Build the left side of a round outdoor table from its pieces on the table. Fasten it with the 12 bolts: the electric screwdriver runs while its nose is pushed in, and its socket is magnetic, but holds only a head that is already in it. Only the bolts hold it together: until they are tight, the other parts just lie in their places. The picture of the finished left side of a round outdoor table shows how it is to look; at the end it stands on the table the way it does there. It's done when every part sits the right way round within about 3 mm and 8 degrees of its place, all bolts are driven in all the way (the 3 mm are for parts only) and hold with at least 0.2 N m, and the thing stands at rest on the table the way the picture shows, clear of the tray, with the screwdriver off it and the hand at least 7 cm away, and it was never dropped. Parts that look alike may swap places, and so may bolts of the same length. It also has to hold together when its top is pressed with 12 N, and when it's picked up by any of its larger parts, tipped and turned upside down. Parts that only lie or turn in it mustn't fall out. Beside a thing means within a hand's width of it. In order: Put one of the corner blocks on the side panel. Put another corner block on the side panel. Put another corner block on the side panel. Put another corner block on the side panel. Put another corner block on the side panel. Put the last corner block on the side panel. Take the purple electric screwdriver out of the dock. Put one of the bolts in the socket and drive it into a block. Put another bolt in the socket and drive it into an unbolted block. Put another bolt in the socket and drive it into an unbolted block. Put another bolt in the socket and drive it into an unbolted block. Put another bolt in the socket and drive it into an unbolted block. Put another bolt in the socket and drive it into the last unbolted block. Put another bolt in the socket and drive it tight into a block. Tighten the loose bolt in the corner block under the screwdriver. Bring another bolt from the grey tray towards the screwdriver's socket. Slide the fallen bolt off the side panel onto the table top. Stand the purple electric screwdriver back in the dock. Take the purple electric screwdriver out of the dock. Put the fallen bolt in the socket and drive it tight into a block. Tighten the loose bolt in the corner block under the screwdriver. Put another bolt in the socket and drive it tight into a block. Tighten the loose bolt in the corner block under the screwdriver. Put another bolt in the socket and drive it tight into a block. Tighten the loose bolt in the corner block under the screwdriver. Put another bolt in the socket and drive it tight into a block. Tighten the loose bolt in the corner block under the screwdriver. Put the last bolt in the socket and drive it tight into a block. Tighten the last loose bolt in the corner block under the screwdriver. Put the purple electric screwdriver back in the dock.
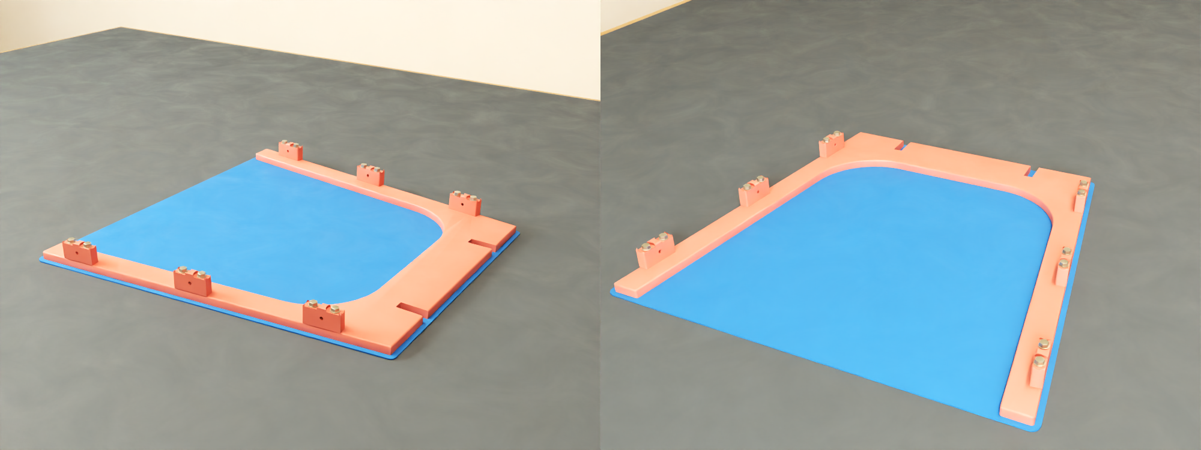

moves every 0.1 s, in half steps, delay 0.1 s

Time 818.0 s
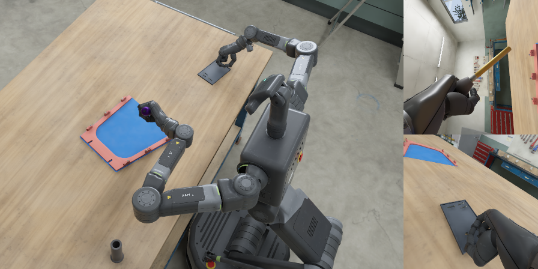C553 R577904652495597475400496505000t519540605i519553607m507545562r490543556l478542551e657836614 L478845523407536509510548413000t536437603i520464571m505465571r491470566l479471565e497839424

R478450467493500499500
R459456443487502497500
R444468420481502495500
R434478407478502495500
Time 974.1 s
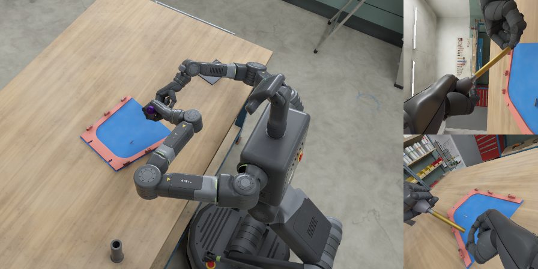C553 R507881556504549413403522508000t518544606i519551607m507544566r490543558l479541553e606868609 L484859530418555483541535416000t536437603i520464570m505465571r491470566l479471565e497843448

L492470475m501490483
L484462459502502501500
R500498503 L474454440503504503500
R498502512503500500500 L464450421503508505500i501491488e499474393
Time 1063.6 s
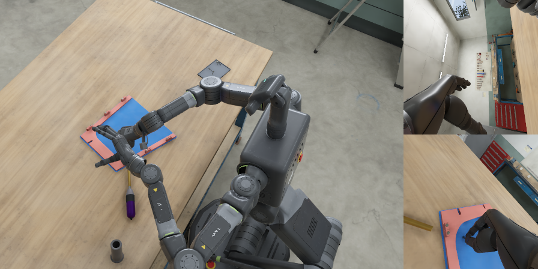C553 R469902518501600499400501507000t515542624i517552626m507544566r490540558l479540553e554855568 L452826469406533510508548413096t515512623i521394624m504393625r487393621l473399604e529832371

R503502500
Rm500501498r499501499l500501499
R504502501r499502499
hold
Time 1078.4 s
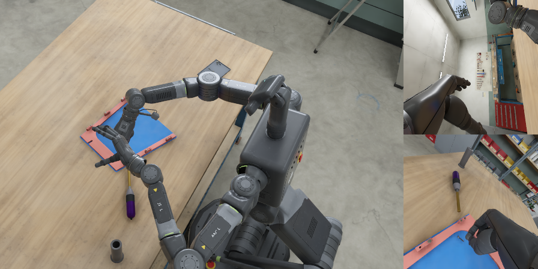C553 R470896517501600499458499409000t509547620i518546621m507544572r490540565l479539558e550844564 L452826469406533510508548413096t515512623i521394624m504393625r487393621l473399604e529832371

R499496502
R502496501
hold
hold
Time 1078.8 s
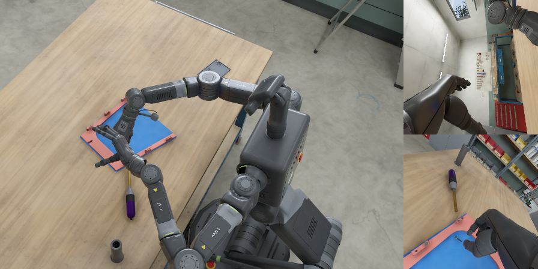C553 R469895517501600499453500411003t515533625i516560626m507544574r490540566l479539559e550844565 L452826469406533510508548413096t515512623i521394624m504393625r487393621l473399604e529832371

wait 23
Rt500505500i500496500
R506502499500502500500t500506500i500495500
R508506499t500506500i500494500
R510508498t500506500i501494500
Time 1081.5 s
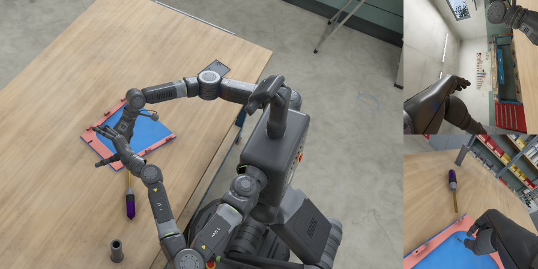C553 R469895516501600499453500412000t515538625i516556626m507544574r490540566l479539559e550844565 L452826469406533510508548413096t515512623i521394624m504393625r487393621l473399604e529832371

R508506499t500502499i501497499
R508506499t500507498i501493498m500500499r500500499
R510508498t501511496i502489496m500500497r500500497l500500498
R511508496t501513496i502487496l501500497
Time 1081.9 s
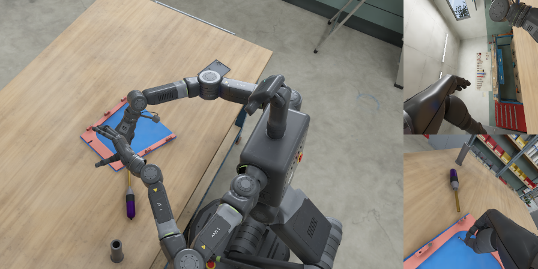C553 R470897516501600499453500412000t515541624i517552626m507544574r490540565l479539559e551845566 L452826469406533510508548413096t515512623i521394624m504393625r487393621l473399604e529832371

R508508499m500500497r500500497
R506506499m500500497r500500497l501501497
R503508500t501512496m500500497
R503510500t501510497i501491497m500500497r500500497l500500498
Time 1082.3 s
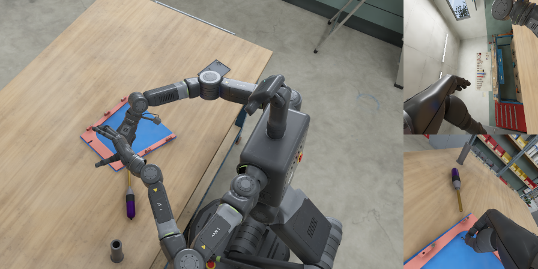C553 R471899516501600499453500412000t515541625i517551625m507544570r490540562l479539556e552846567 L452826469406533510508548413096t515512623i521394624m504393625r487393621l473399604e529832371

R503510500m500500497r500501497l500500498
R503508500t501510497i501492497m500500497r500501498l500501498
R503506500t501510497l500501499
Rt501508498i501494498m499500500r500501500l500501500
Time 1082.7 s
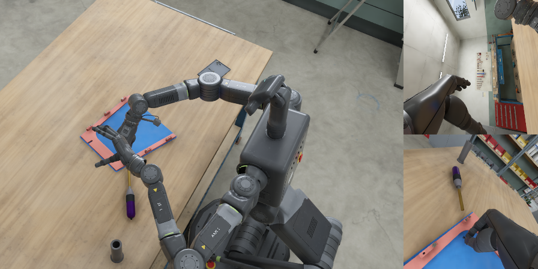C553 R471902515501600499453500412000t515540625i517550625m507544566r490541559l479540553e552848567 L452826469406533510508548413096t515512623i521394624m504393625r487393621l473399604e529832371

R502500501t501503499i500501500m500500504r500500503l500500503
R503500503m500500506r500499505l500499504
Rm500500506r500499505l500499505
R502500501t501503500r500499504
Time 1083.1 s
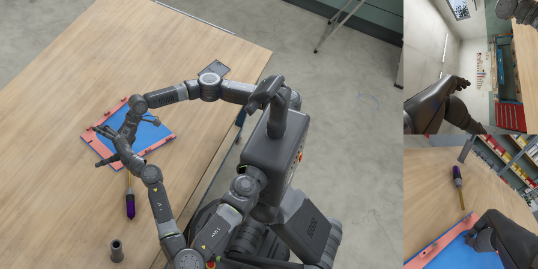C553 R471902515501600499453500412000t514540625i517548625m506544570r490541562l479540556e552848567 L452826469406533510508548413096t515512623i521394624m504393625r487393621l473399604e529832371

R502502501m500500502
R503502500m500500501r500500502l500500501
Rt501503499m500499500r500501500l501500500
R503502503
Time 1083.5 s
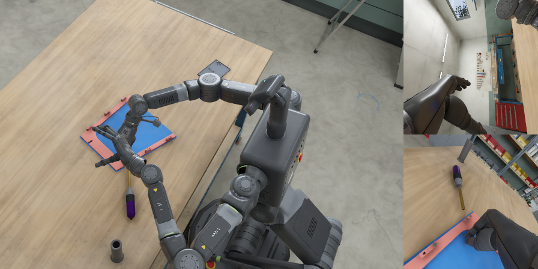C553 R471903515501600499453500412000t514540626i517549625m506544573r490540565l479539559e552848566 L452826469406533510508548413096t515512623i521394624m504393625r487393621l473399604e529832371

Rm500500499r500500499l500500499
R502498501t503515496i502489496m500500499r500500499
Rt502515496m500500497r500500498l500500498
Rt501502500i499502501m500500499r500500499l500500499
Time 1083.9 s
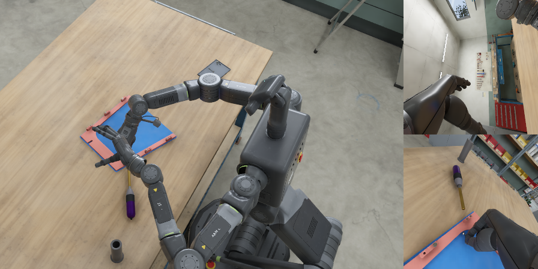C553 R471903515501600499453500412000t514541625i518548625m506544573r490540565l479539558e552848566 L452826469406533510508548413096t515512623i521394624m504393625r487393621l473399604e529832371

Rt504513496i500491496m500500499r500500499l500500499
Rt504497501i498506502
Rt505497501m500500501r500500501l500500501
Rm500500502r500500502l500500502
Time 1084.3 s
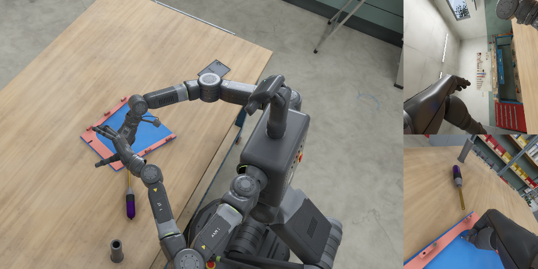C553 R471903515501600499453500412000t510547623i518545624m506544571r490541563l479539557e552848566 L452826469406533510508548413096t515512623i521394624m504393625r487393621l473399604e529832371

Rm500500503
Rt505502500i500499500
R503498503t503508497i501493497m500500499r500500499
R506498505500498500500t502508497m500500497r500500498l500500498
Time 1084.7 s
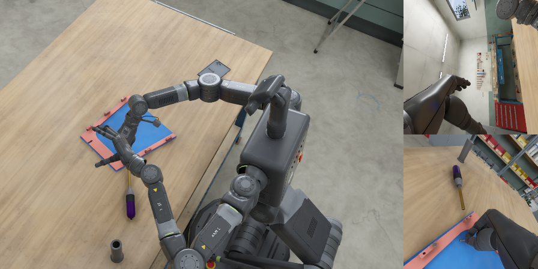C553 R471903515501600499453500412000t514542625i517551626m506544574r490541565l479539559e552848566 L452826469406533510508548413096t515512623i521394624m504393625r487393621l473399604e529832371

R508498509499494502500t502509497i501492497r500500497
R508498509499492502500t503512496i502489496m500500497r500500497l501500497
R510498510500492500500m500500497r500500497l501501498
R510498510500492500500m500500497r500500497l501501498
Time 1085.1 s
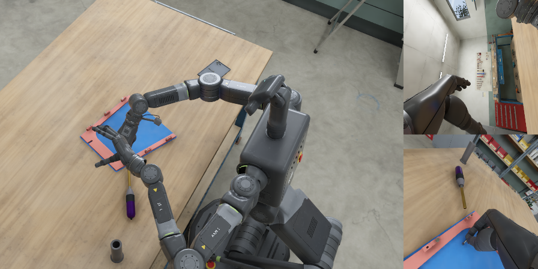C553 R472903517500600499456499410000t511546623i518548624m506544570r490541562l479539556e552849567 L452826469406533510508548413096t515512623i521394624m504393625r487393621l473399604e529832371

R508498512500492500500t505506498i500495498m500500497r500500497l500500498
R510498510498492499500m500500497l500500498
R510498510500492500500t504493503i498509503m501500499r500501500l500500499
R510498510500492500500m500499503r500500503l500500502
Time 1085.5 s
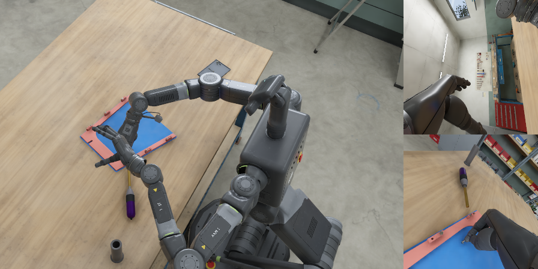C553 R473903519501600499461499408000t510551621i518541622m506544566r490541559l479540554e553849568 L452826469406533510508548413096t515512623i521394624m504393625r487393621l473399604e529832371

R510496510500492500500t506504499i500499499m500499505r500500504l500499503
R510498510500492500500i501495498m500500501r499500500l500500501
R510498510500492500500t506510497i501492497m500500497r500501497l500501498
R508498509500492500500i501494498m500500497r500500497l501501498
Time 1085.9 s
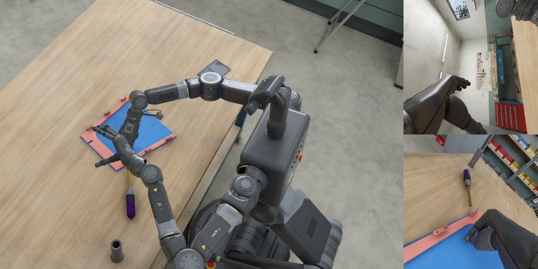C553 R475903521501600499466499406000t510548623i518545623m506544570r490541562l479539556e553849569 L452826469406533510508548413096t515512623i521394624m504393625r487393621l473399604e529832371

R508498509500492500500t506505499i501497499m500500497r500501497l500501498
R508496509500492500500t505492503i499509503r500501499
R510496510500492500500i498509503m500500502r500500502l500499502
R510496510500492500500m500499505r500499505l500499504
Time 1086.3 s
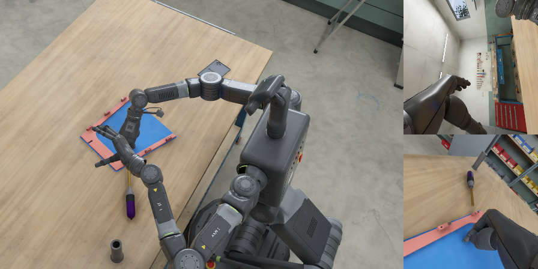C553 R476903522501600499472499404000t510551622i519542622m506545566r490542558l479541553e553850569 L452826469406533510508548413096t515512623i521394624m504393625r487393621l473399604e529832371

R510498510500492500500m500499506r500499506l500499504
R508498512500492500500m500500505r500499505l500499503
R508498512500492500500l500499502
R510498510500490500500m500500502
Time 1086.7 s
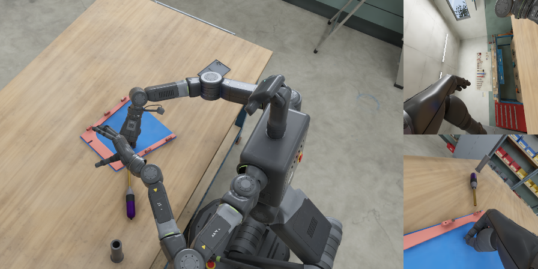C553 R477903525501600499477499403000t512541625i517548625m506544572r490540565l479539558e553850570 L452826469406533510508548413096t515512623i521394624m504393625r487393621l473399604e529832371

R511498509500492500500r500500501l500500501
R508500506500494500500
hold
hold
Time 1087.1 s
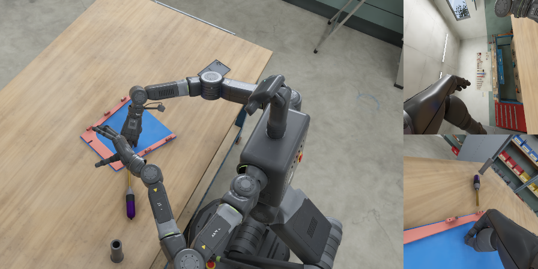C553 R478902526501600499482499402000t514540625i517549625m506544574r490540566l478539559e554850570 L452826469406533510508548413096t515512623i521394624m504393625r487393621l473399604e529832371

hold
hold
Rm500500501
hold
